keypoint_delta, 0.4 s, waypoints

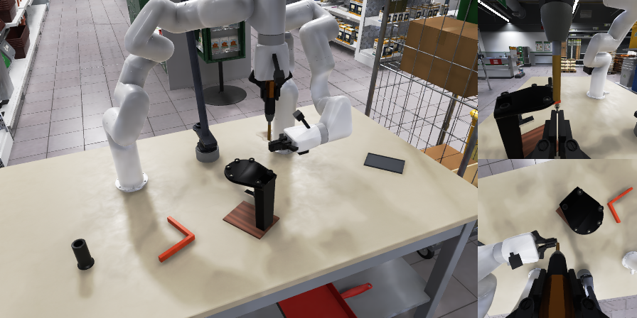R 83 441 1026, 1 100 0, -99 0 -17, 30. L 108 637 1036, -93 4 -36, -36 0 93, 2. Camera 856, -1 55 83, 100 3 0

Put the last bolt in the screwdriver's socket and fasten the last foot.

R502507501491501499510501502 L500500500501500496498500504
